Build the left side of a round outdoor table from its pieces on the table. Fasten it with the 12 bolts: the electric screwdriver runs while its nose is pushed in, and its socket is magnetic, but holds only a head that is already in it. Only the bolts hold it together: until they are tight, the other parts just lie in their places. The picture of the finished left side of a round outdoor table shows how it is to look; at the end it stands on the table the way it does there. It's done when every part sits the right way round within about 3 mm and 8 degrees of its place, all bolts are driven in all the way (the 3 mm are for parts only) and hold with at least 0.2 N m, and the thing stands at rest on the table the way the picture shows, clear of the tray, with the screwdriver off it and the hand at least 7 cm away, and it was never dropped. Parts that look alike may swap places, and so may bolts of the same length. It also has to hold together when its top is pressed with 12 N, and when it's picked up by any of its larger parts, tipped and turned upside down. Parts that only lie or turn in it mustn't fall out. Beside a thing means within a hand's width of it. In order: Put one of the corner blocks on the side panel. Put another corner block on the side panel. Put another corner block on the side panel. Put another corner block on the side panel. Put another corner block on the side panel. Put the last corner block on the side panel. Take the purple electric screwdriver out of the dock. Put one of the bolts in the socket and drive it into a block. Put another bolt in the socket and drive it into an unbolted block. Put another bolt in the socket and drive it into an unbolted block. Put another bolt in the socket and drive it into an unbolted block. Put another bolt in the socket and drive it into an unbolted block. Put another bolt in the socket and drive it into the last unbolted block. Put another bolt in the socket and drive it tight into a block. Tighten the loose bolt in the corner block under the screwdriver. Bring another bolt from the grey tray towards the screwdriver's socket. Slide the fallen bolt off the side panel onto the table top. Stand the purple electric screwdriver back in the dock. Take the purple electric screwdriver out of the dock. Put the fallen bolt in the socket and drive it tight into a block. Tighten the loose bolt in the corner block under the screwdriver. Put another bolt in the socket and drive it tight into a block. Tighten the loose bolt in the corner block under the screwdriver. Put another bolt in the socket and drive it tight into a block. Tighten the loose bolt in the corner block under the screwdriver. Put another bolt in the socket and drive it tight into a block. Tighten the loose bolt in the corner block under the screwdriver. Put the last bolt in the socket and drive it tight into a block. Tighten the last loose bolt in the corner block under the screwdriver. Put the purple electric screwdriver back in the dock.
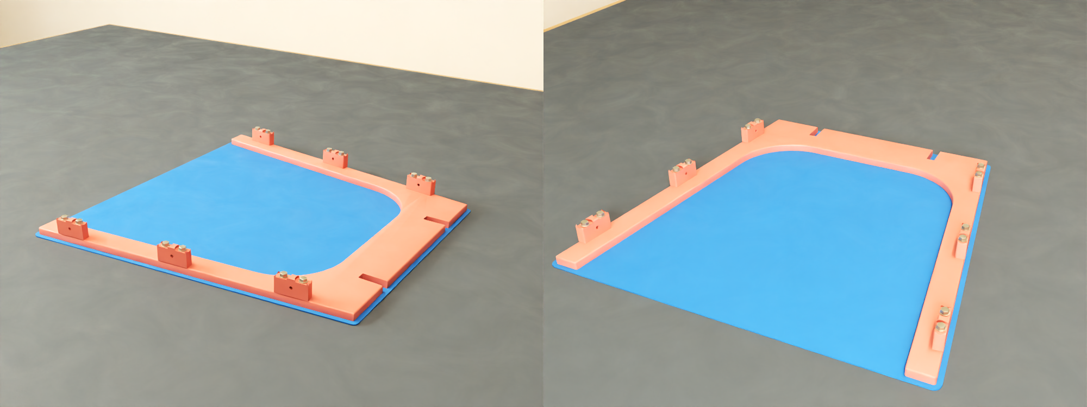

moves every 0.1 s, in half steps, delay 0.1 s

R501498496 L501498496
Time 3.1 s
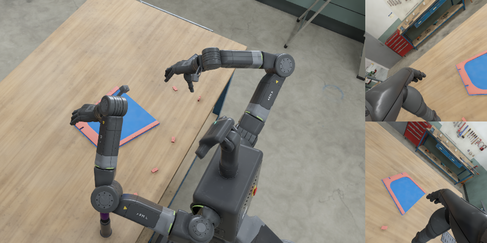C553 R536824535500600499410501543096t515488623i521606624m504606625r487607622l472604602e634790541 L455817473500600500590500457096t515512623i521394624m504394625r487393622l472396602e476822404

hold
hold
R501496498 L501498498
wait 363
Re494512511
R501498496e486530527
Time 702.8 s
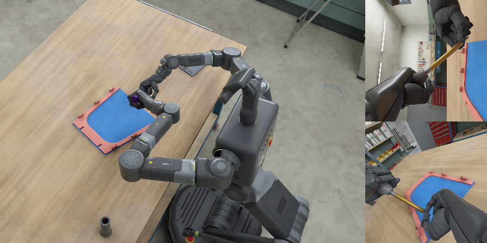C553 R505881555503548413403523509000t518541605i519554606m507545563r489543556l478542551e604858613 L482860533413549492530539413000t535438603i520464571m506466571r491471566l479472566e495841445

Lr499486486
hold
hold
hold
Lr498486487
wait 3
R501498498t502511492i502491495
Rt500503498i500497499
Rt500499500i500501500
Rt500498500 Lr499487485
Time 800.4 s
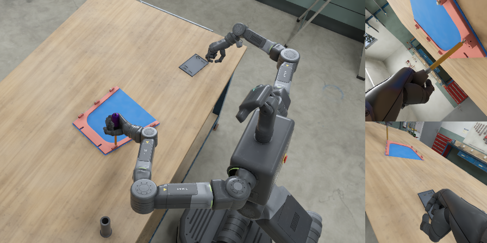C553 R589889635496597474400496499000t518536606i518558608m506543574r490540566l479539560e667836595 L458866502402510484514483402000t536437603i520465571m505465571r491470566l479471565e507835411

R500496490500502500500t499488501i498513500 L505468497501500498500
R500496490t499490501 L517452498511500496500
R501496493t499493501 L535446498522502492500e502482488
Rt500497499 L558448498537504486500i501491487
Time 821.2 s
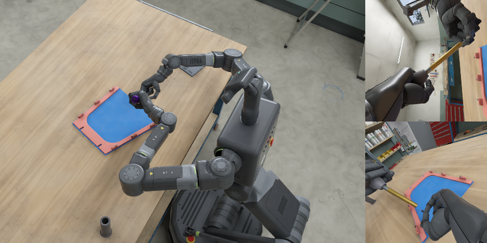C553 R507881556504549413403522508000t519540605i519553607m507545562r490543556l478542551e606860613 L482854533406533513506550413000t536437603i520464571m506465571r491470566l479471565e497846433

hold
R501498498 L503498500
R501496498
hold
hold
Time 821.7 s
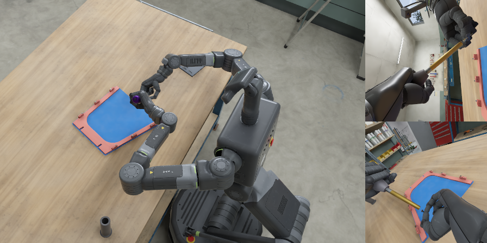C553 R507881556504549413403522508000t519540605i519553607m507545562r490543556l478542551e606860613 L482855534406533513506550413000t536437603i520464571m505465571r491470566l479471565e497847434

hold
hold
hold
Lr499487486
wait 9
L505492504497504503500
L510484513494510513500m500491482
L512482517492512516500
hold
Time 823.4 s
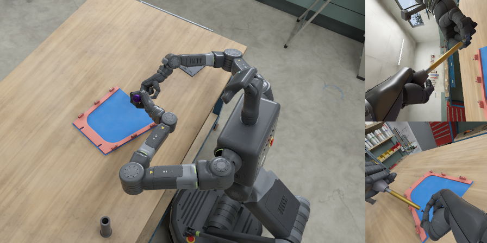C553 R507881556504549413403522508000t519540605i519553607m507545562r490543556l478542551e606860613 L483854535406530515501548412000t536437603i520464571m505465571r491470566l479471565e496846434

L505496504
Rt502516489 L503500503
L503502503
L503502500500500500500
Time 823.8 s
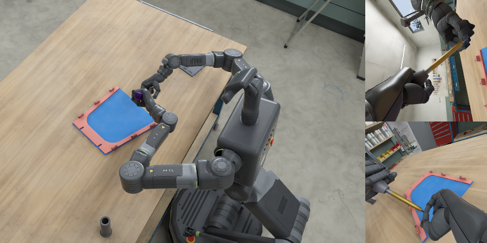C553 R507881556504549413403522508000t519540605i519553607m507545562r490543556l478542551e606860613 L484853537405526517496546411000t536437603i520464571m505465571r491470566l479471565e496845435

L501500498
hold
Lr498487487
Ri503486491 Lm500491483
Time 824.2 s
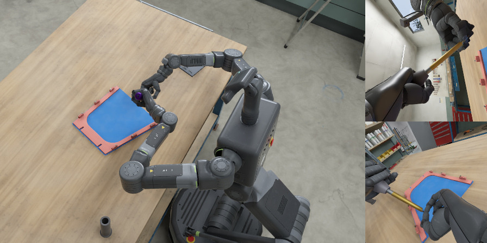C553 R507881556504549413403522508000t519540605i519553607m507545562r490543556l478542551e606860613 L484854538405526517496546411000t536437603i520464571m505465571r491470566l479471565e496846435

hold
hold
L504500498
hold
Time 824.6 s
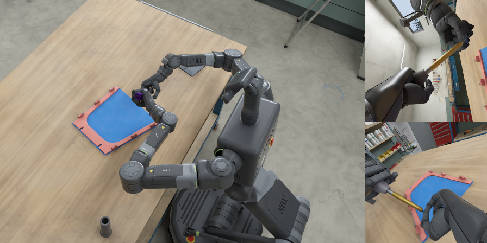C553 R507881556504549413403522508000t519540605i519553607m507545562r490543556l478542551e606860613 L484854538405526517496546411000t536437603i520464571m505465571r491470566l479471565e496846435

hold
L506498499
hold
hold
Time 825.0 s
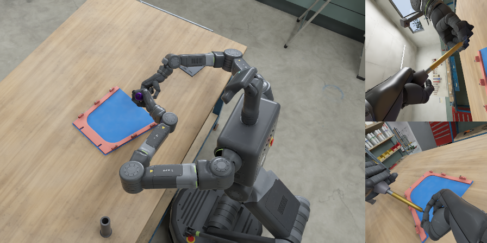C553 R507881556504549413403522508000t519540605i519553607m507545562r490543556l478542551e606860613 L484854538405526517496546411000t536437603i520464571m505465571r491470566l479471565e496846435

L500496500
hold
L500494500
L498494499
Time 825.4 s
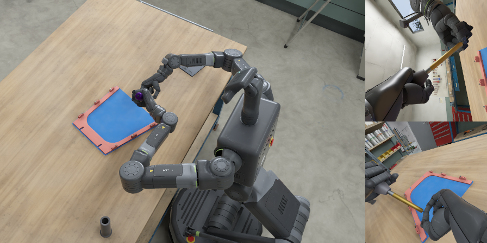C553 R507881556503549413403522508000t519540605i519553607m507545562r490543556l478542551e606860613 L484854538405526517496546411000t536437603i520464571m505465571r491470566l479471565e496846436

L498496499
Lr499487486
L503498497
Lm501491483
Li501492486
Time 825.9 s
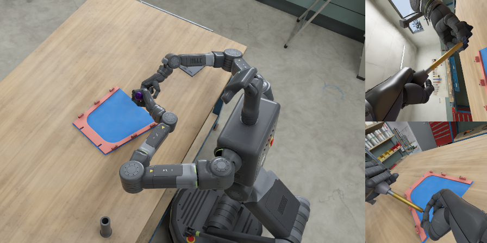C553 R506881556504549413403522508000t519540605i519553607m507545562r490543556l478542551e606860613 L484854538405526518496546411000t536437603i520464571m505465571r491470566l479471565e496846436

hold
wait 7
Rt501513491i502489493
R503498497t501505497i501495498
Rt500499500i500501500
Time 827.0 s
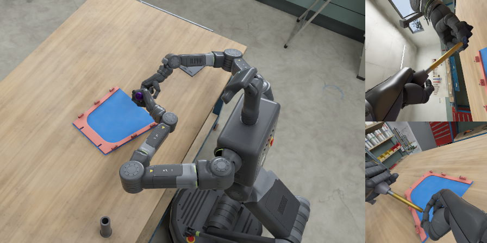C553 R507881556504549413403522508000t519540605i519553607m507545562r490543556l478542551e606860613 L484854538405526518496546411000t536437603i520464571m506465571r491470566l479471565e496846436

Lm500490483r498487487
Rt500498500i499502500 Li501491487l501489483
Rt500497500i499503500
Rt500494500i499506500m500500501r500500501l500500501
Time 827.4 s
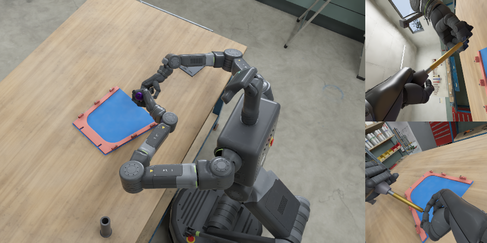C553 R507881556504549413403522508000t519539606i519554607m507545562r490543556l478542551e606860613 L484854538405526517496546411000t536437603i520464571m506465571r491470566l479471565e496846436

Rt499495500i499507500m500499505r500500503
Rt499497501m500498507r500499503l501498505 Ll500490483
Rt499499501i500502501m500498507r500498507l500499503
Rm499500506l501497504 Ll499490483
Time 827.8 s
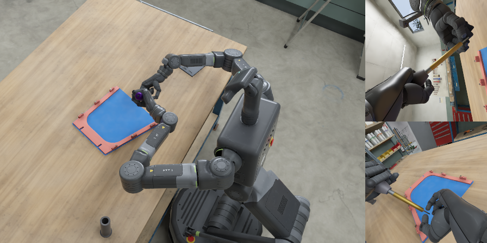C553 R507881556504549413403522508003t518534606i518561607m507544568r490542559l478540554e606860613 L484854538405525517496546411000t536437603i520464571m506465571r491470566l479471565e496846436

Rt500499500m499500505r500500504l501498503
Ri500499500r500500502
Rm500500502r500500502l500500502
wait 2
Rl500501501
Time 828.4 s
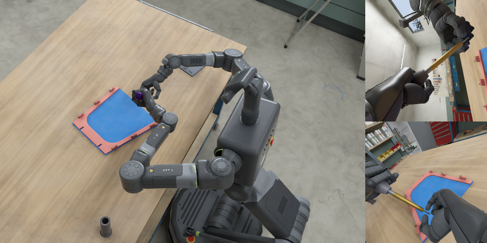C553 R507881556504549413403522508004t518533606i518561608m506543574r490541565l479538558e606860613 L484854538405525517496546411000t536437603i520464571m505465571r491470566l479471565e496846436

hold
hold
hold
Lr499487486
hold
hold
hold
hold
hold
hold
Li502492487
hold
hold
hold
Lr498487486
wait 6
Li501491487
hold
Lm500490484
hold
hold
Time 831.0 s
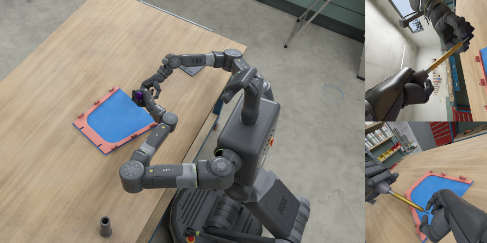C553 R507881556504549413403522508004t518533606i518561608m506543574r490541566l479539559e606860613 L484854538405525517496546411000t536437603i520464571m505465571r491470566l479471565e496846436

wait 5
Lr499487487
hold
R500498500 L500496497
R504500508e502494501 L499488492m500491483e499488494
R508498519502500501500t500502500i500498500 L495480483
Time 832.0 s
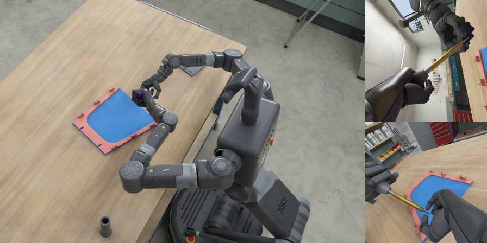C553 R507881556504549413403522508004t518533606i518561608m506543574r490541566l479539559e606860613 L484854538405525517496546411000t536437603i520464571m505465571r491470566l479471565e496846436

R523488535509500502500i500498499 L488470467494498501500
R539476544519498502500t500506497i501494497m500500498r500500498l500500499 L477470453487496503500
R555460555529498506500t501510495i502490495m500500497r500500497l501500497 L459478436477494507500e501456439
R564450560538496508500t501511494i502490494m500500497 L444494426465490508500
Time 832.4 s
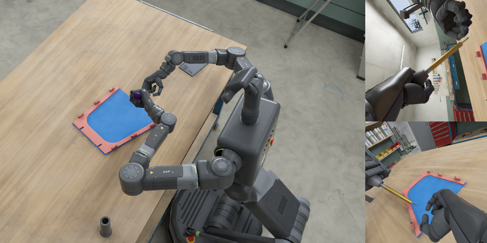C553 R510880563503554416403521509000t518536606i518559607m506543574r490541565l479539559e611856615 L481850533404525515497542409000t536437603i520464571m505465571r491470566l479471565e496842430

R570444562542496509500t501507497i501493497m500500497r500500497e567442519 L435506418457488509500
R570440562542494509500t499495503i498505504m500500502r500500502l500500502 L432510419456488510500
R575442563542494509500r500500502 L430514418454486512500r498487486
R574448561542494509500i499505503 L432520422454486509500
